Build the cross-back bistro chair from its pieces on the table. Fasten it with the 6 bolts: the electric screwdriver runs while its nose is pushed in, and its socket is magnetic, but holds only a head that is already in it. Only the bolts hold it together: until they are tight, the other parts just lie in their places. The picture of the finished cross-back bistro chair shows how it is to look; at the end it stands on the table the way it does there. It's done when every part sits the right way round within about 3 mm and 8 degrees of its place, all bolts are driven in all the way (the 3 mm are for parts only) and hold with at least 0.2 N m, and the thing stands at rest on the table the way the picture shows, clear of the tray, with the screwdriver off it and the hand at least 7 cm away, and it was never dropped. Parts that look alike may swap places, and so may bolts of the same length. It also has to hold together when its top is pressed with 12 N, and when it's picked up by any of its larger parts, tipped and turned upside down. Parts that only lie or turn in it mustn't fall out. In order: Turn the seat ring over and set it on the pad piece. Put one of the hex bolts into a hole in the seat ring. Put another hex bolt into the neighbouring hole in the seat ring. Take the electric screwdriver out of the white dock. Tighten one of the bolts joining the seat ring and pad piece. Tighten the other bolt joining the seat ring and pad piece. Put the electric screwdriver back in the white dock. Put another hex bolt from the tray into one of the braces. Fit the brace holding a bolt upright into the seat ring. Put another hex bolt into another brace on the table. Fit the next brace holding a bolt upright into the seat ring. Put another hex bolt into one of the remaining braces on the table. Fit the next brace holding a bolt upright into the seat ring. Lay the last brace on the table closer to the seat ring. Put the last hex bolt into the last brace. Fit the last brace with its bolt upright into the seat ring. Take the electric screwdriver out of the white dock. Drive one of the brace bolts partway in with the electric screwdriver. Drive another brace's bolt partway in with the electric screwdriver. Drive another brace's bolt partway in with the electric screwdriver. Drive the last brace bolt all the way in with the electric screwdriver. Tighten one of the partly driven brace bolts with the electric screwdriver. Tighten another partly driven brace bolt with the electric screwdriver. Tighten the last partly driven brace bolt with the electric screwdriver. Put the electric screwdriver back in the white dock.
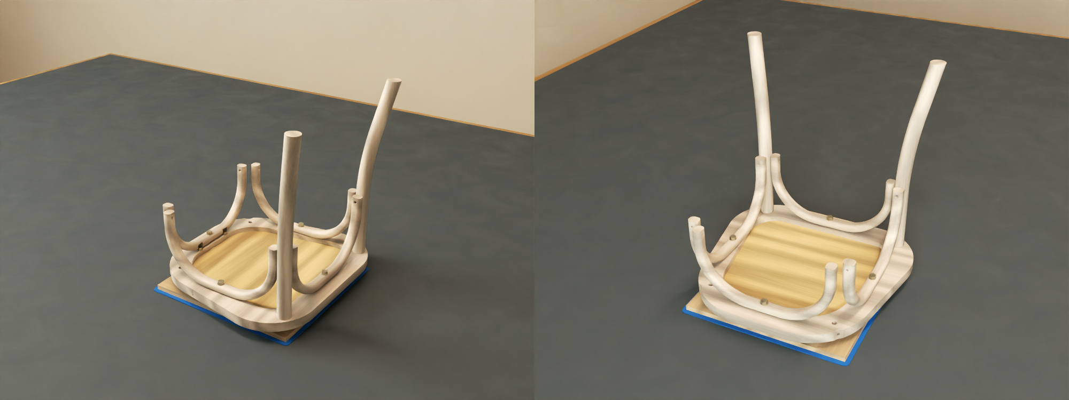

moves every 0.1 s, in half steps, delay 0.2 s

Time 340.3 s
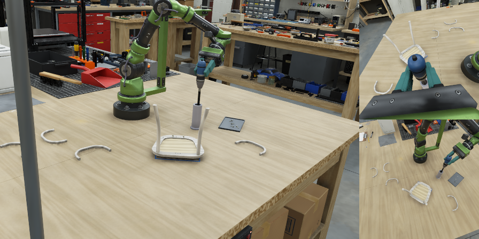C521 R526585614456557431416500554035e483524634

R482496447
R475512428500500500500
R472522418
R468528411
R464532410
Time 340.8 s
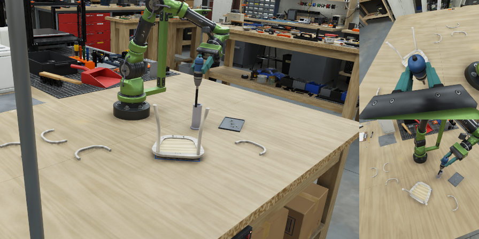C521 R522582600456558431416500554035e475521634

R465532414
R470530419
R475530430e496506470
R483530443498500501500
R490530463
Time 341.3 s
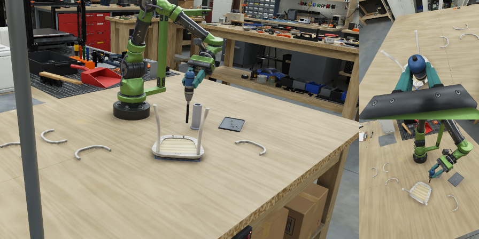C521 R513591577456558431416500554035e471521629

R496528485
R497518497
hold
hold
hold
